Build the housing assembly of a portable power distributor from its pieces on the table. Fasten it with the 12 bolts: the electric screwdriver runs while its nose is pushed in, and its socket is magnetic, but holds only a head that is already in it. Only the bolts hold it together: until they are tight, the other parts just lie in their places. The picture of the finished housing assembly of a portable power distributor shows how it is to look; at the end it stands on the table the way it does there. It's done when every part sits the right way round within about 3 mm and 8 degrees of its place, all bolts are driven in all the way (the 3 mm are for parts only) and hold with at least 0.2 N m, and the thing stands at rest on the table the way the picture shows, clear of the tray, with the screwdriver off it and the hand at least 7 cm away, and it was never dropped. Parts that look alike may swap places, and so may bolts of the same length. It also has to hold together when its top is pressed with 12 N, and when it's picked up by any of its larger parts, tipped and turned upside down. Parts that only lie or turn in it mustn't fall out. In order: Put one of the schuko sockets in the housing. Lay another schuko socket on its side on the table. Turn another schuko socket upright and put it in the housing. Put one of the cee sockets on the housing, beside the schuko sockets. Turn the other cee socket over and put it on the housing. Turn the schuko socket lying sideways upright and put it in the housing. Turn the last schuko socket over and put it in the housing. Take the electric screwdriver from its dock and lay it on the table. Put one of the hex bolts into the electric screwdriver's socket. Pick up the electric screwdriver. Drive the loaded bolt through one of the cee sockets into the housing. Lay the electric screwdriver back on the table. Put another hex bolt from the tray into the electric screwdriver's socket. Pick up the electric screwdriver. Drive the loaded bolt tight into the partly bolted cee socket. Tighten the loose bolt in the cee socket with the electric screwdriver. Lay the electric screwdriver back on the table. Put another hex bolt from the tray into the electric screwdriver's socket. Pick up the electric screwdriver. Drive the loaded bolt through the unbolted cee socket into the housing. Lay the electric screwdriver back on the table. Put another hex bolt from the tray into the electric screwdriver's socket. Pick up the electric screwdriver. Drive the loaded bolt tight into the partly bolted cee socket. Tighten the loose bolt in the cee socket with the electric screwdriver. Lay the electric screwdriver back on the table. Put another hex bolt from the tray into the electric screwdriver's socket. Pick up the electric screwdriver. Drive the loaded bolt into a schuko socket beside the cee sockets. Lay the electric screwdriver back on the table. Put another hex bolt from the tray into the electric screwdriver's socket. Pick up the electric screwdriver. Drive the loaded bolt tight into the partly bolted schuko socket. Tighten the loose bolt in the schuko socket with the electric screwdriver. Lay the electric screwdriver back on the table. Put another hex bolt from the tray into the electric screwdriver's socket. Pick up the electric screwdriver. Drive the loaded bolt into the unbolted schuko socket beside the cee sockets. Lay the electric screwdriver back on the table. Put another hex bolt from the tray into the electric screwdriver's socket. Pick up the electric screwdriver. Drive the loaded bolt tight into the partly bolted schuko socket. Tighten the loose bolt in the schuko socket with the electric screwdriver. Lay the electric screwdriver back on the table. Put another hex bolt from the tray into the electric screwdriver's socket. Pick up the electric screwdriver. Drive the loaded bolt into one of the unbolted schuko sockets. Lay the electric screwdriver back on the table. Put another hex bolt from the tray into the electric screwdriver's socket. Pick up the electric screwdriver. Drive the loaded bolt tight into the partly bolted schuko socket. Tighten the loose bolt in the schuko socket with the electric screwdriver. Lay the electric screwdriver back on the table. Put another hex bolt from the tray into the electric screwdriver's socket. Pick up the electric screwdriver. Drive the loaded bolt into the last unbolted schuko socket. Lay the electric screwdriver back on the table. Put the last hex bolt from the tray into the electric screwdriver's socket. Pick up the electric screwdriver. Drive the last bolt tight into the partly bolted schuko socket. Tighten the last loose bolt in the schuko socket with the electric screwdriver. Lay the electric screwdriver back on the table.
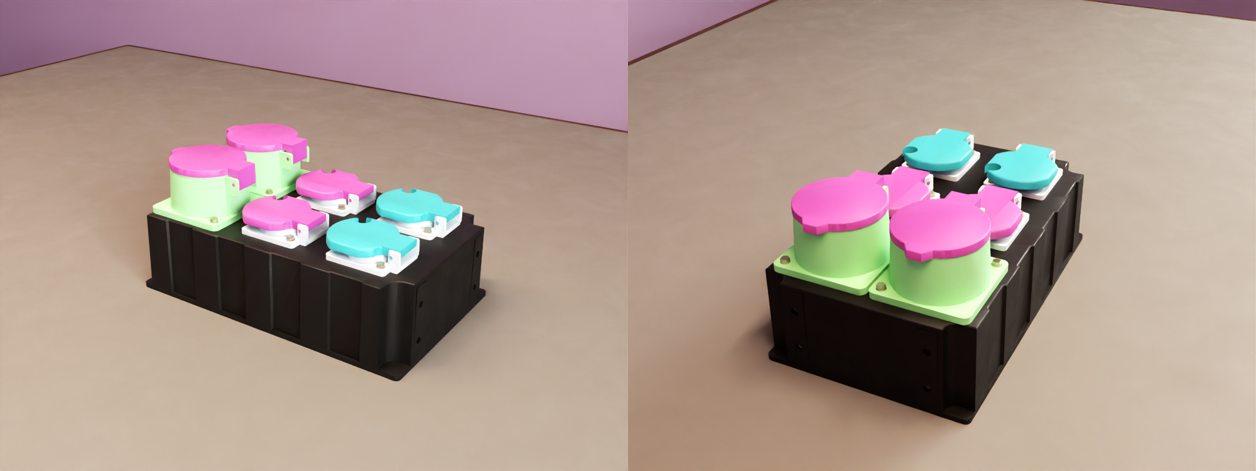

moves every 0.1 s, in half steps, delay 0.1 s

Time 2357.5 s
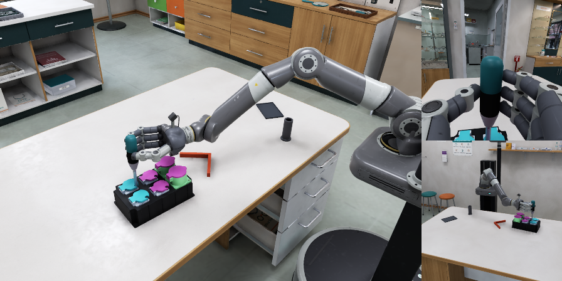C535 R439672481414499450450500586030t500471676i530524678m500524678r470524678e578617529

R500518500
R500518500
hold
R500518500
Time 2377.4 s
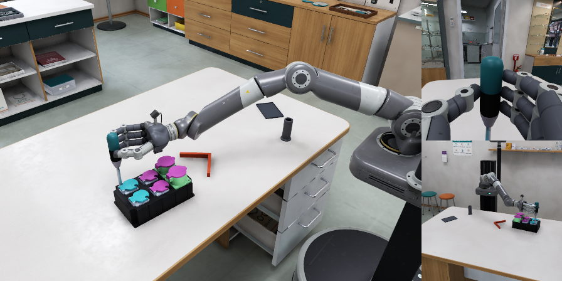C535 R425671482413501450450500587030t500471676i530524678m500524678r470524678e573627523

hold
hold
Rr500484494
hold
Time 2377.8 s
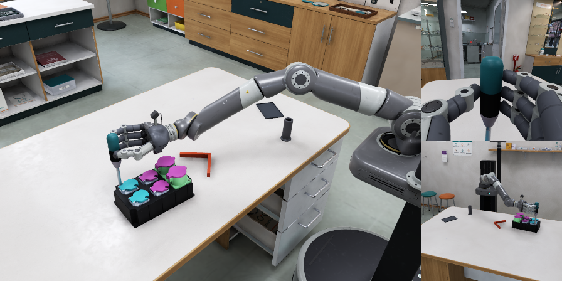C535 R425671482413501450450500587030t500471676i530524678m500524678r470524678e573627523

hold
Rr500485495
hold
hold
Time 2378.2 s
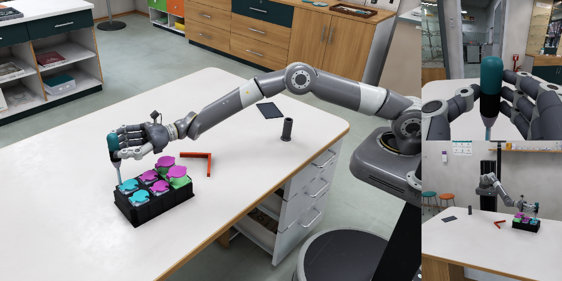C535 R425671482413501450450500587030t500471676i530524678m500524678r470523678e573627523

hold
R503500500
R503504500
R503510503
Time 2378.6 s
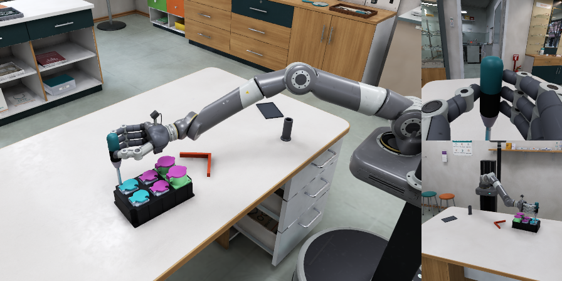C535 R425671482413500450450500587030t500471676i530524677m500524678r470524678e573627523

R502516501
R502520501
R500520500
R500520500
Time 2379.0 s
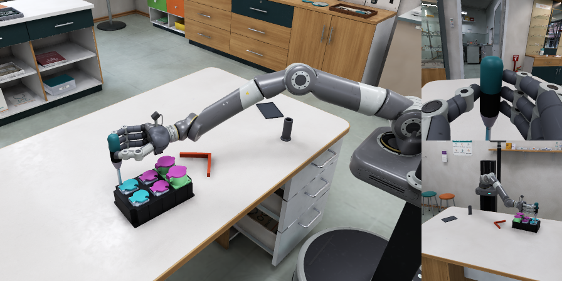C535 R425672482413500450450500587030t500471676i530524678m500524678r470524678e573628523

hold
R500516500
R500518500
R500520500
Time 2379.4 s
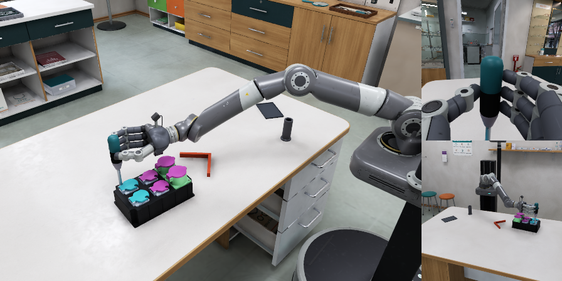C535 R425673482413500450450500587030t500471676i530524678m500524678r470523678e573629523

hold
R500520500
R500522500
hold
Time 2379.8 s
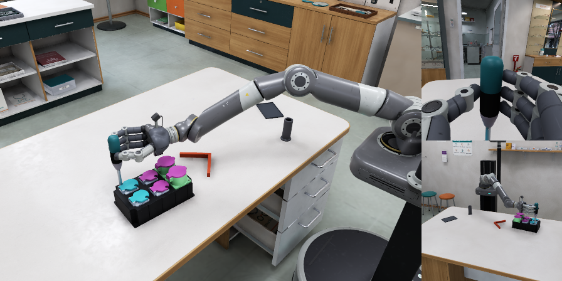C535 R425673482413499450450500587030t500471676i530524678m500524678r470524678e572629523

Rr500484494
R502524501501500498500
hold
R500524500
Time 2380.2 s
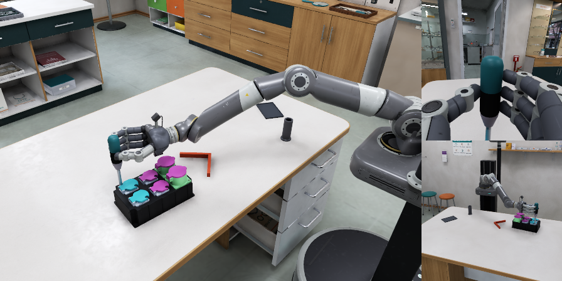C535 R425673482414499450450500586030t500471676i530524678m500524678r470524678e572630523

R500526500r500485495
hold
hold
hold
R500524500
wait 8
R500526500
hold
R500524500
hold
hold
R500526500
hold
hold
hold
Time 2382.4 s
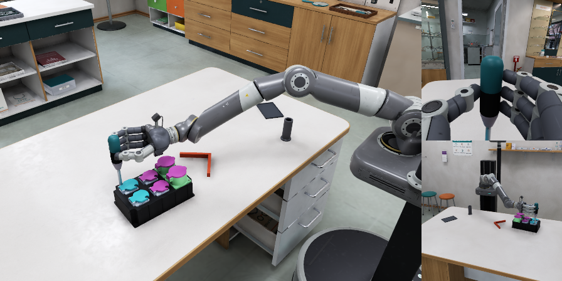C535 R425673482414498450450500586030t500471676i530524678m500524678r470523678e572630523

Re502518525
hold
R502504501
R503460497
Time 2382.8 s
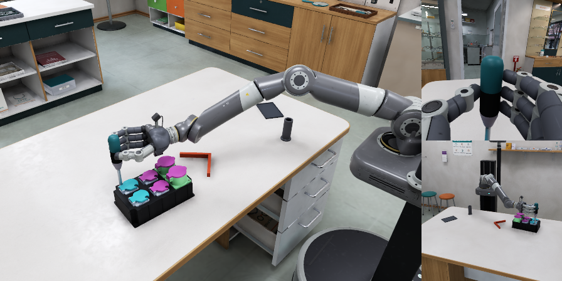C535 R425673482414499450450500586030t500471676i530524678m500524678r470523678e573630527

R503438497
R503448500
hold
hold
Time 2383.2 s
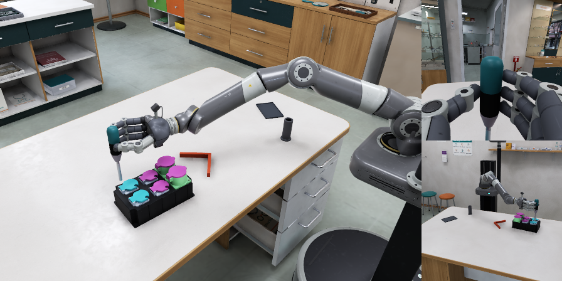C535 R425665482414500450450500586030t500471676i530524677m500524678r470524678e575624527

hold
hold
hold
hold
hold
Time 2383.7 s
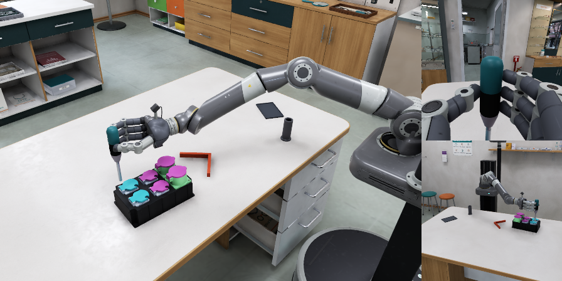C535 R425665482414500450450500586030t500471676i530524678m500524678r470524678e575624527

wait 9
R500494500
R500484500
R504474501501500498500
R510462506503498497500
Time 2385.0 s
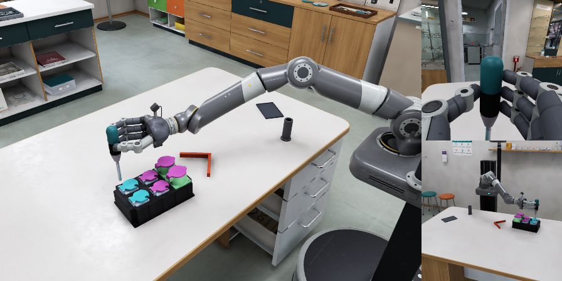C535 R425663482414500450450500586030t500471676i530524677m500524678r470524678e575622526

R520456517505492494500
R535456530507486488500
R549464544511482483500
R563476555517478480500
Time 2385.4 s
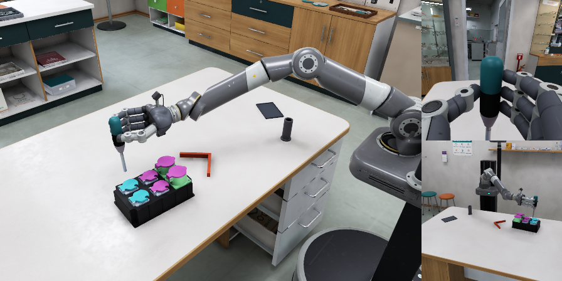C535 R430656485417507445445500584030t500471676i530524677m500524678r470523678e579614528

R572494560521474475500
R576504561522472474500
R579510558525470474500
R579514558526470475500
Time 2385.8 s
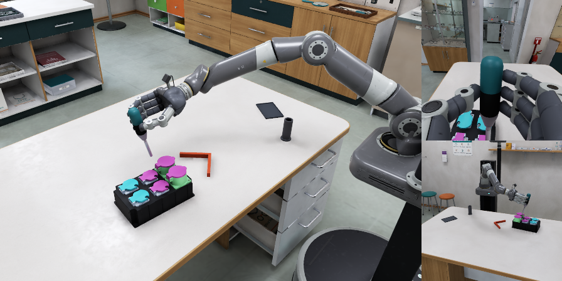C535 R445654497430528434431499572030t500471676i530524677m500524678r470523678e586603530

R579516558526470478500
R580518557525470479500
R579522555527472481500
R574528554528472482500
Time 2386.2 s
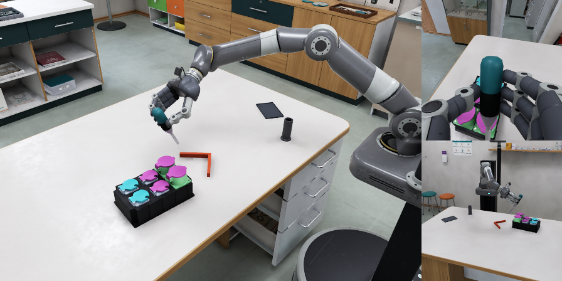C535 R463658509451551429417499556030t500471676i530524677m500524678r470523678e589599532

R571536552527472483500
R568546547527474486500
R565550541527474486500
R565552541526474488500e496500492
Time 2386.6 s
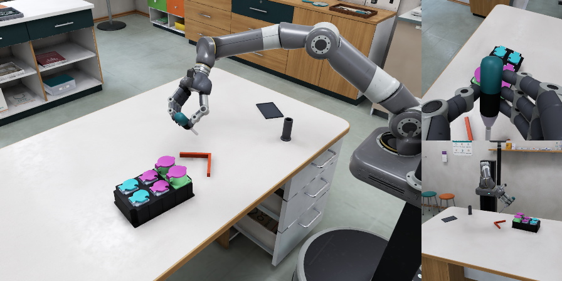C535 R480668521473571435407499537030t500471676i530524677m500524678r470523678e590598534

R564556545526476491500
R562556547526476491500
R562556547528476492500
R564558545528476495500
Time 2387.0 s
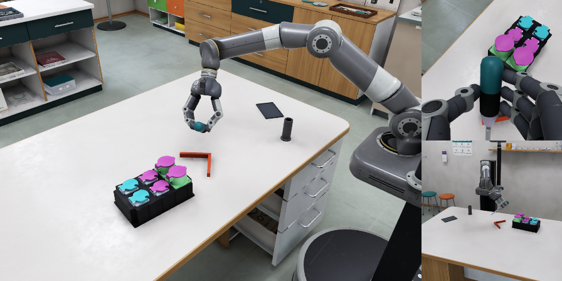C535 R493679530487583445403499522030t500471676i530524677m500524678r470523678e591597533

R566558545527476496500
R565556547527478496500
R562552547528478498500
R564554545528478498500
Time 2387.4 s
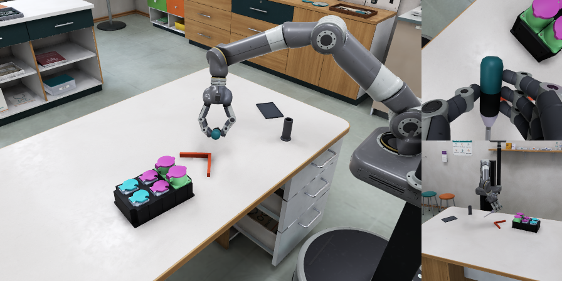C535 R507692540497592462400499505030t500471676i530524677m500524678r470523678e594592531

R563556543527478499500
R563560543527478502500
R560556540527478502500
R557554535526480503500i500487496
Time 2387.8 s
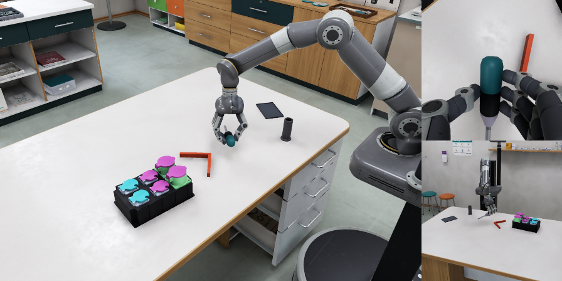C535 R522707552501599483401499487030t500471676i530524677m500524678r470523678e598587528

R548550527522482502500
R540544521517486501500
R528534516512492502500
R515524507506496502500
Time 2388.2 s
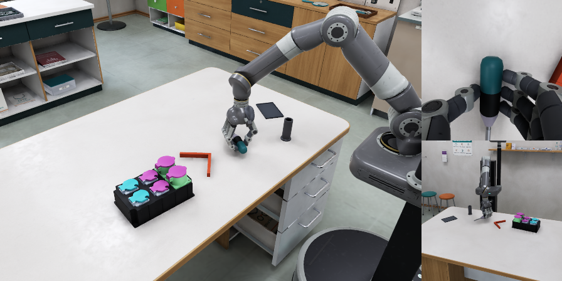C535 R531717557501600497403500475030t500471676i530524677m500524678r470523678e599585526

R506516502e494506492
R503508500
R501502498
hold
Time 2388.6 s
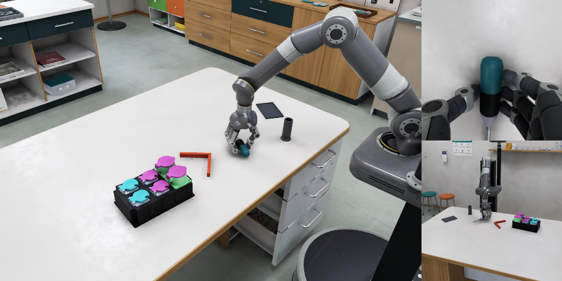C535 R533722558500600499404500473030t500471676i530524677m500524678r470523678e598586525

R500498500501500498500
R500498500
hold
hold
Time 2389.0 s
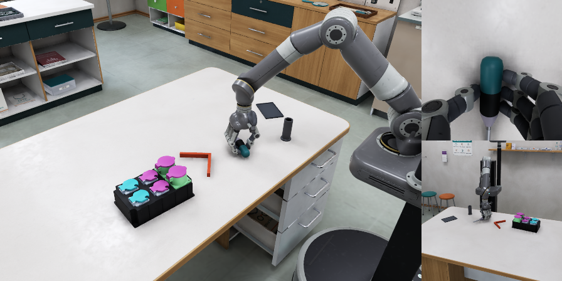C535 R533722558501600499404500473030t500471676i530524677m500524678r470523678e598586525

hold
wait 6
R501500498t500516495i500492497m500491497r500491497
Rt500503500i500499500m500498500r500498500
Rt500499500i500501500m500501500r500501500
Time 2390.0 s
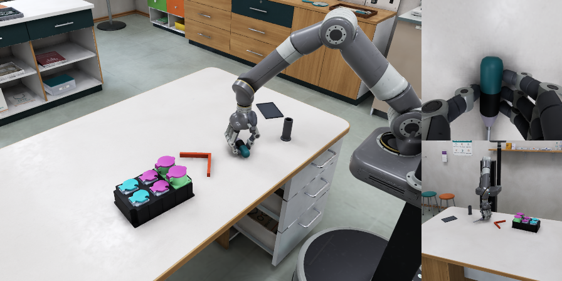C535 R534722558501600499404500473030t500470676i530524678m500524678r470524678e598586525

Rt500498500i500502500m500503500r500503500
Rt500497500i500503500m500504500r500504500
Rt500495499i500507500m500508500r500508500
Rt500490499i500511500m500511500r500511500
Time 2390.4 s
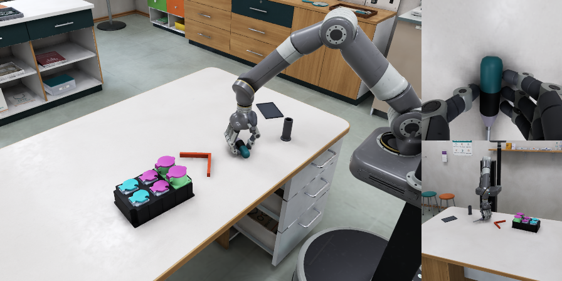C535 R534722558500600500404500473037t500467677i530527678m500527678r470527678e598586525

Rt500493499
Rt500496500i500506500
hold
R502490501
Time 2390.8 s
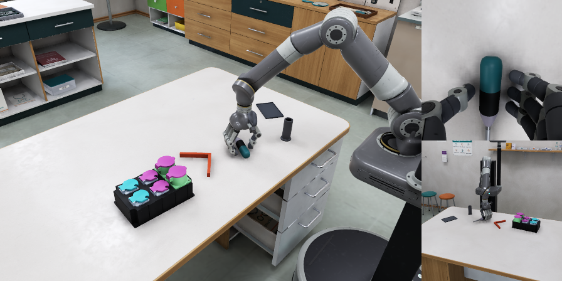C535 R534722558500600500404500473054t500460676i530537678m500537678r470537678e598586525

R503468503t500501500
R505446504
R502436501
R500448500
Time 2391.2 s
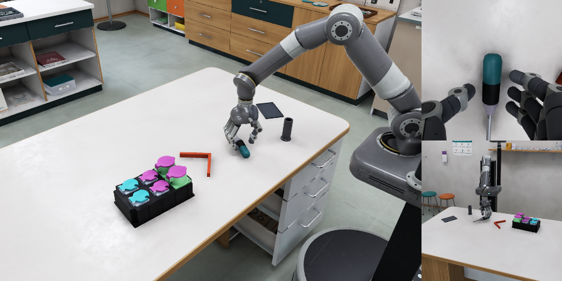C535 R534714559500600500404500473054t500460676i530537678m500537678r470537678e601583524

R500474500
hold
R500500500
hold
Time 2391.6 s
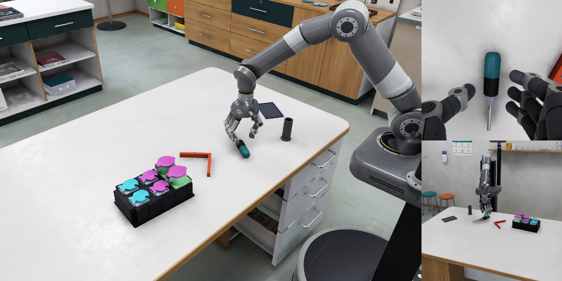C535 R534709559500600500404500473054t500460676i530537678m500537678r470537678e604580523

hold
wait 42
R499492502t500493500i500508500m500507500r500508500
R499472502t500484500i500516500m500516500r500516500
R499458502t500483500i500517500m500517500r500517500
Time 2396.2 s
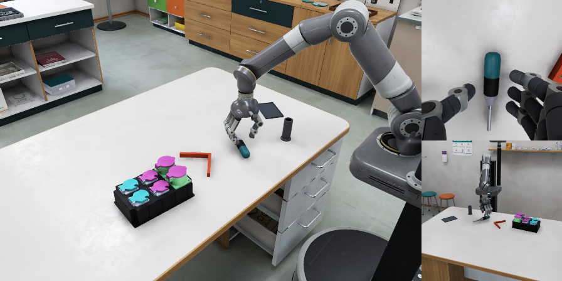C535 R534708559501600500404500473056t500459676i530539678m500539678r470539678e604580523

R500454500
R500466500
R500484500
hold
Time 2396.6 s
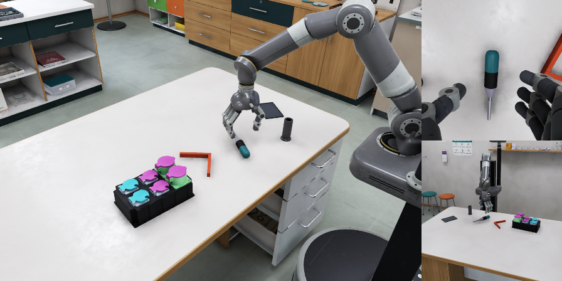C535 R534699559500600500404500473088t500444676i530555678m500555678r470555678e608577522

hold
hold
hold
hold
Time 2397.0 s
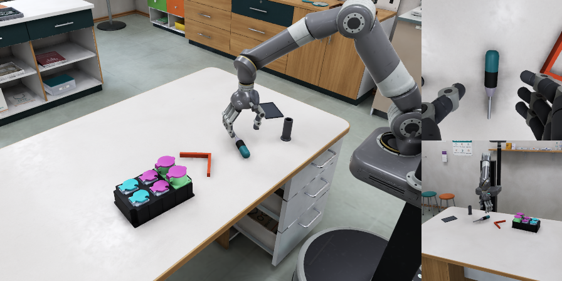C535 R534699559500600500404500473089t500443676i530555678m500555678r470555678e608577522

hold
hold
hold
hold
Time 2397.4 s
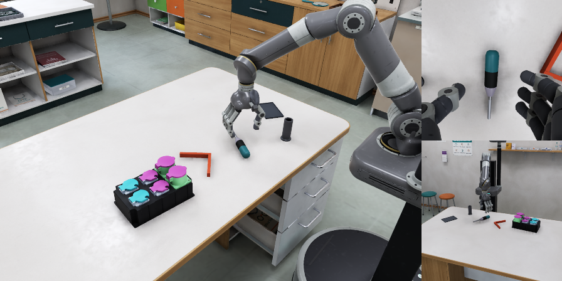C535 R534699559501600500404500473089t500443676i530555678m500555678r470555678e608577522

done
